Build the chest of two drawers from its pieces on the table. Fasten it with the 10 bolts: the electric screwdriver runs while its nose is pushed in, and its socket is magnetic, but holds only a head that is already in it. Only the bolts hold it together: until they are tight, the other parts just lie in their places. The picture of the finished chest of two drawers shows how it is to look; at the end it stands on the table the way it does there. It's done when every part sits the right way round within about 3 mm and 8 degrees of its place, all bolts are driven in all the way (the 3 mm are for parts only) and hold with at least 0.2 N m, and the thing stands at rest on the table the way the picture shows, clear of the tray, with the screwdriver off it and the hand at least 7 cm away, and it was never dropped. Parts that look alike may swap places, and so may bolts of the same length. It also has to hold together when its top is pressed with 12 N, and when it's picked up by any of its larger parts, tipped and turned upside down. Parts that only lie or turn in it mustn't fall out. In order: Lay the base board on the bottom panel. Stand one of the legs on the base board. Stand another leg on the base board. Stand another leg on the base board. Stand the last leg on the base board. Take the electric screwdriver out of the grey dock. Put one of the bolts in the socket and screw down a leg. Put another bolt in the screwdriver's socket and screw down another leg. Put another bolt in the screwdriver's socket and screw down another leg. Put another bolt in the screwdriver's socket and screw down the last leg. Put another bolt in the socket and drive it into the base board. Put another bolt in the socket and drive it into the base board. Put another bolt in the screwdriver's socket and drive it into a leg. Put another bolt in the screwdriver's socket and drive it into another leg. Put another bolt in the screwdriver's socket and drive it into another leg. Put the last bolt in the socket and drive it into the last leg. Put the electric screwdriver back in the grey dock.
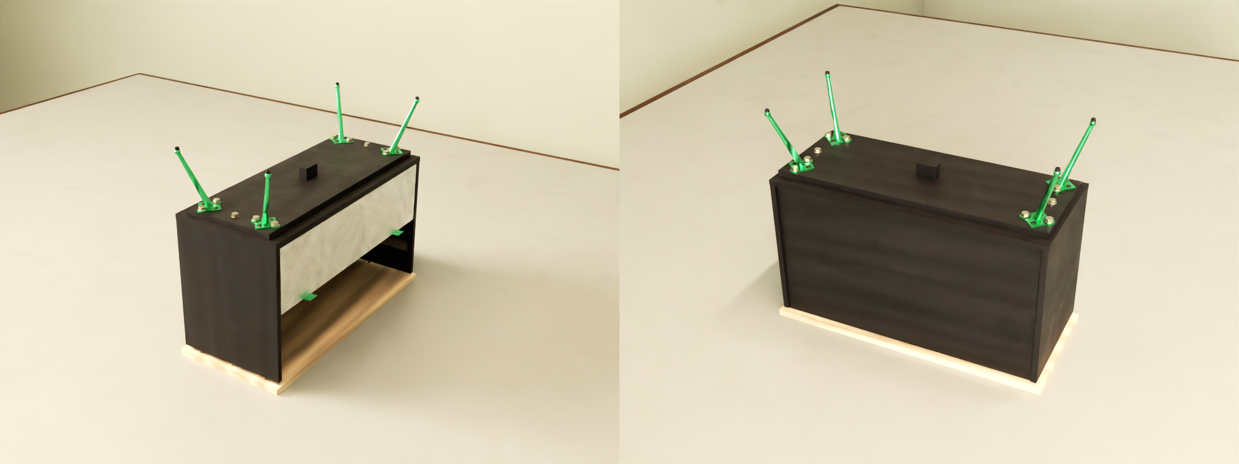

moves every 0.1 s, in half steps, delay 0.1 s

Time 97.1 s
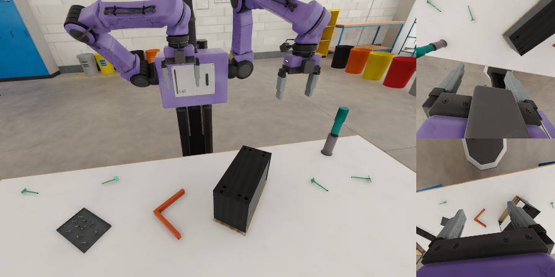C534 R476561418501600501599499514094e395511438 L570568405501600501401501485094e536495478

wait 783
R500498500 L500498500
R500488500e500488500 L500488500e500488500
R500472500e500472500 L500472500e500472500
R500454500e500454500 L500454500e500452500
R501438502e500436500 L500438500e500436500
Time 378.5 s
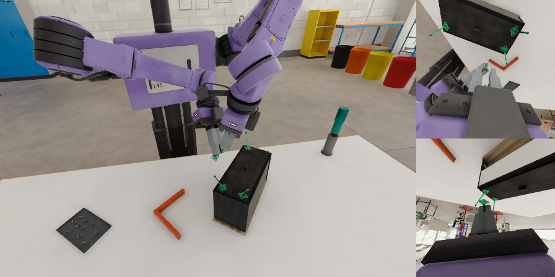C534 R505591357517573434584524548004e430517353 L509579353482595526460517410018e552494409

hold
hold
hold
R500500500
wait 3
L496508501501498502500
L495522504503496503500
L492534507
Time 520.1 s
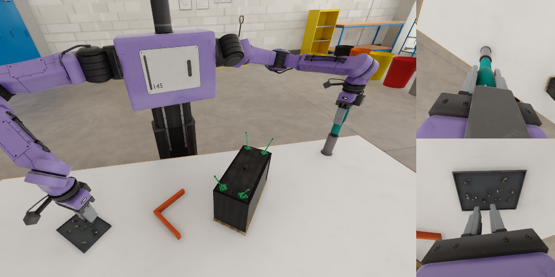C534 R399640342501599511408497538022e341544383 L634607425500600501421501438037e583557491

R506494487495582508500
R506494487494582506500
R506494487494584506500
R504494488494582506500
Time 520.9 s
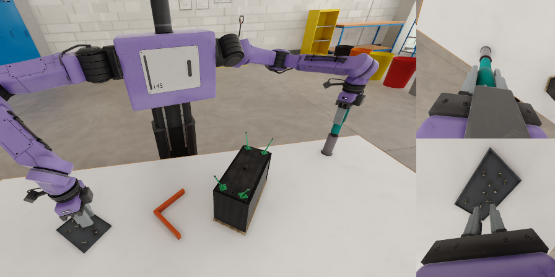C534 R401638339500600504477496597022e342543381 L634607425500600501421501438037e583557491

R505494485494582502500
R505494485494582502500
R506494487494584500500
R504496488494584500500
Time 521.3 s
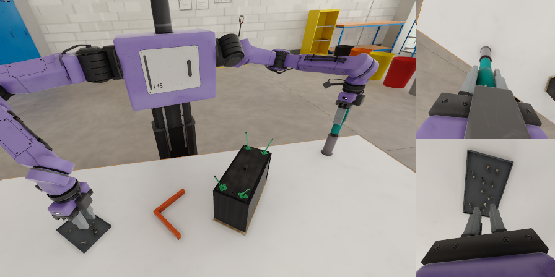C534 R402637337500600501516499599022e342543380 L634607425500600501421501438037e583557491

R502496489494584500500
R504494488493582498500
R504494488493582498500e500506500
R506494487492582496500
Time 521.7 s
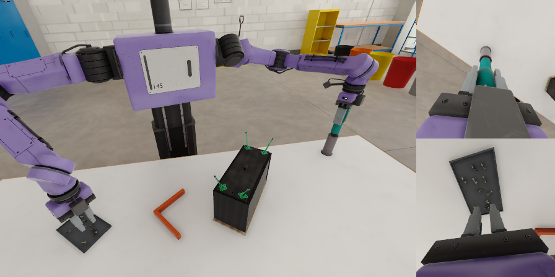C534 R402637335500600498558502581022e343543380 L634607425500600501421501438037e583557491

R506494487492582496500
R504494488492584496500
R504496488492584496500
R504496488492584495500
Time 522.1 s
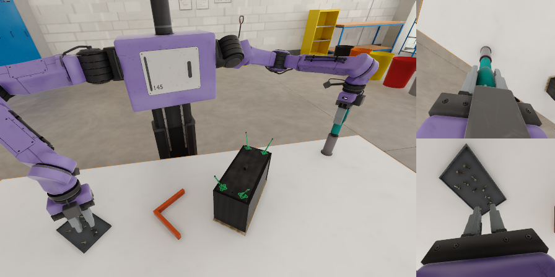C534 R403636333500600494588503548022e343543380 L634607425500600501421501438037e583558491

R504496488492582495500
R504496488493578492500
R505500490494574494500
R504516492494558494500
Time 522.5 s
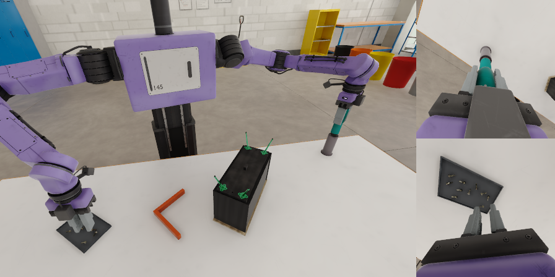C534 R404635331499600490600502505022e343543379 L634607425500600501421501438037e583558491

R501534496497538497500
R499536498497520499500
hold
hold
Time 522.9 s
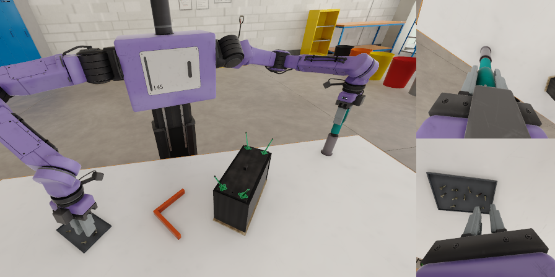C534 R405639330498599489598500479022e345543377 L634607425500600501421501438037e583558491

hold
hold
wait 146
R497500499500506500500
R495496498500518500500
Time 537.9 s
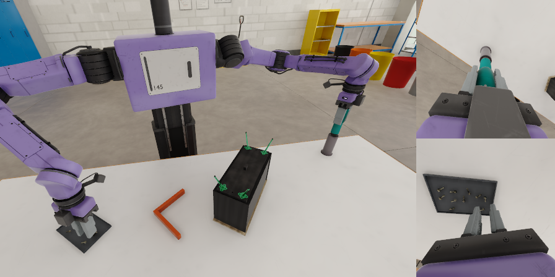C534 R405640330498599488598500478022e345543376 L634607425500600501421501438037e583558491

R492492495500536500500
R488488491500550500500
R483486489500562500500
R481484490499570498500
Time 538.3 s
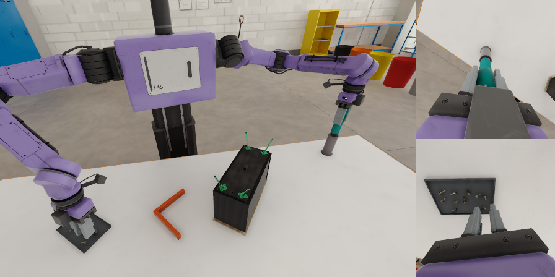C534 R404639329496599489593500464022e345543376 L634607425501600501421501438037e583558491

R481484490500574500500
R481484490500576500500
R481486488500574500500
R481492490500570500500
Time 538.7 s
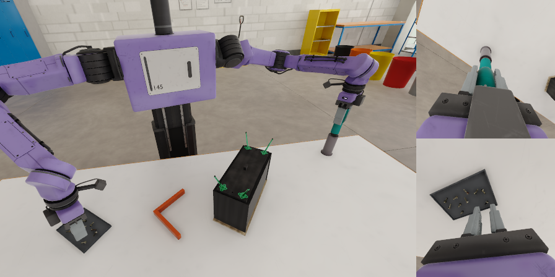C534 R401637327492599491573499431022e345542376 L634607425501600501421501438037e583558491

R487506492500558500500
R492526495500540500500
R497534497
hold
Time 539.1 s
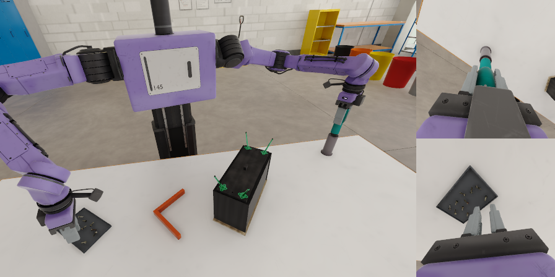C534 R398637325490599494546499411022e346542375 L634607425500600501421501438037e583558491

hold
R501504502
hold
hold
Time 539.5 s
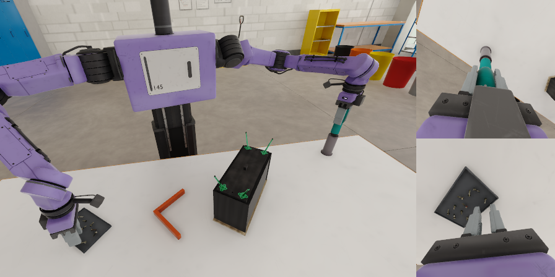C534 R398640325490599495542500409022e347542373 L634607425500600501421501438037e583558491

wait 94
R491496503500502500500
R477492513500504500500
R456484524500506500500
R436480534500510500500
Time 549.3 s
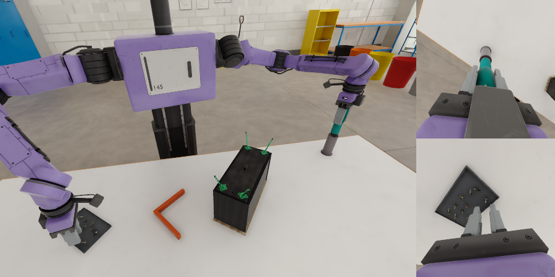C534 R397640326490599495542500409022e346542374 L634607425500600501421501438037e583558491

R424478538500510500500
R421484539500512500500
R435498532
R457518522
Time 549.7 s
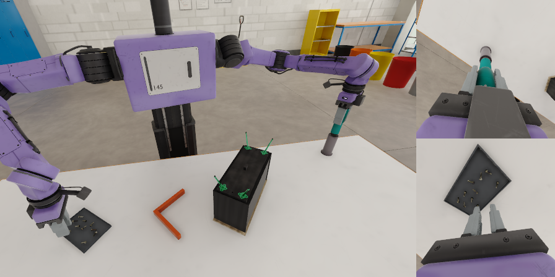C534 R387637331490599495537499407022e339543386 L634607425501600501421501438037e583558491

R478526510
R491522503501502502500
hold
R500504500
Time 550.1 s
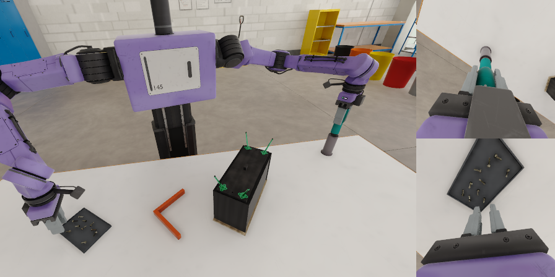C534 R381640334489599495535499406022e337544391 L634607425501600501421501438037e583558491

hold
hold
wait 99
R503496503
R511482513
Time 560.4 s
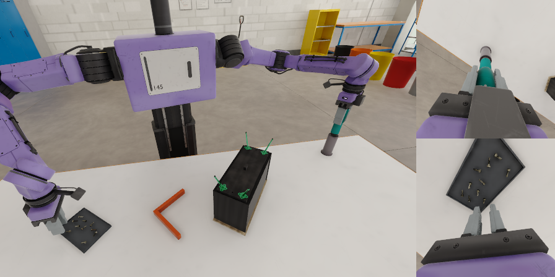C534 R381640334489599495535500406022e337544390 L634607425500600501421501438037e583558491

R523472523
R525488527
R521512522
R512522515
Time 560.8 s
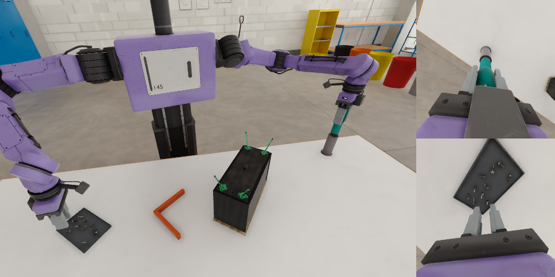C534 R384638337489599495535499406022e337544392 L634607425501600501421501438037e583558491

hold
hold
hold
hold
hold
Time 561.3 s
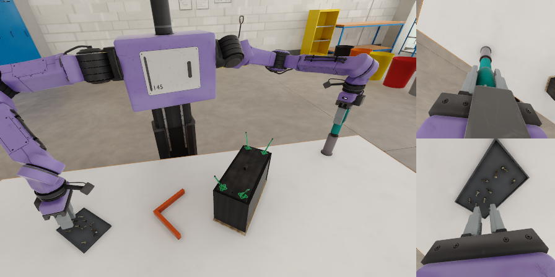C534 R385640338489599495535500406022e337544391 L634607425501600501421501438037e583558491

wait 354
R501500497
R514502484500498500500
R529502468500494500500
R548502451502490499500
R559502439502486499500e544494421
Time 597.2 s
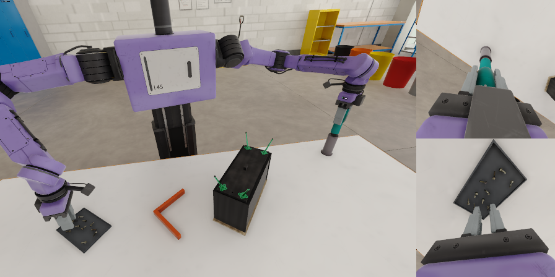C534 R387640337489599495536500407022e338544388 L634607425501600501421501438037e583558491

R559504439499486498500
R551504446499488498500
R535502462497492499500
hold
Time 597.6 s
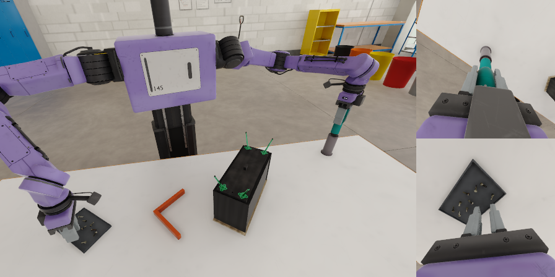C534 R395641327490599495542500409022e345543376 L634607424500600501421501438037e583558491

hold
hold
hold
hold
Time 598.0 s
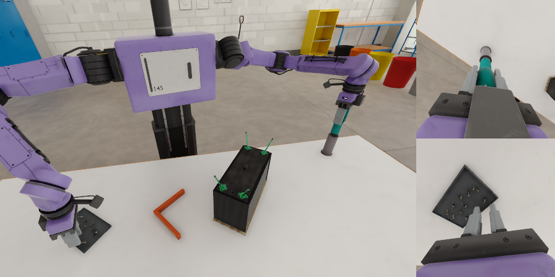C534 R398641325490599494544499410022e347543373 L634607425500600501421501438037e583559491

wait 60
R500502500501500502493
R504508501498508507500
R509516501496514512497
R510522503494516513500
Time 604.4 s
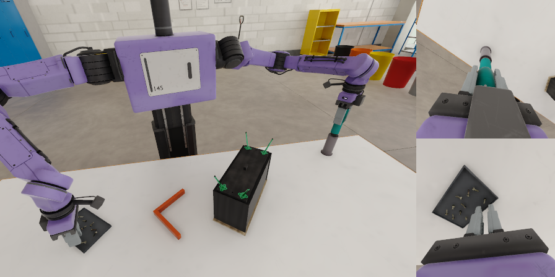C534 R398642325488599494542500409012e348543373 L634607425501600501421501438037e583559491

R510524503494514513500
R505524502496510508500e517510483
R503520503
R501514502
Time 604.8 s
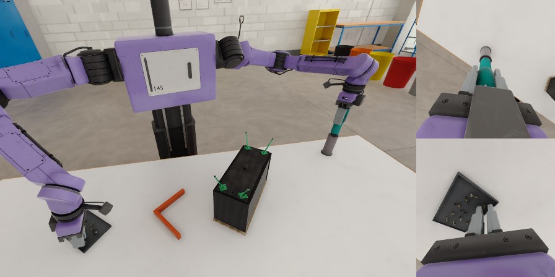C534 R399645325481598493535500406012e352543368 L634607425500600501421501438037e583559491

hold
hold
hold
R500500500500500500488
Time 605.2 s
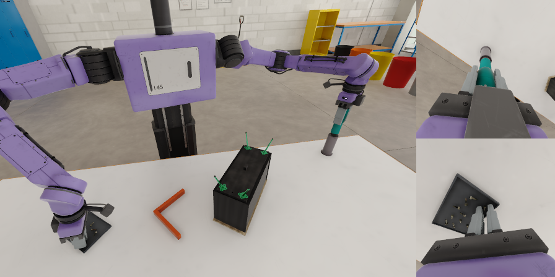C534 R399647325481598493535500406012e352544368 L634607425500600501421501438037e583558491

hold
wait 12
R500496500
R501488502
R499484503500496500500
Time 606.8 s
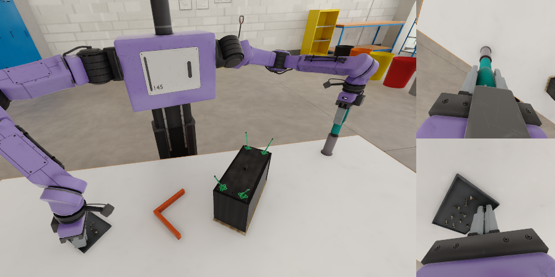C534 R399647325481598493535500406006e352544368 L634607425500600501421501438037e583558491

R498484505500488500500
R496488506500474500500
R496494508500460500500
R495498510500448500500
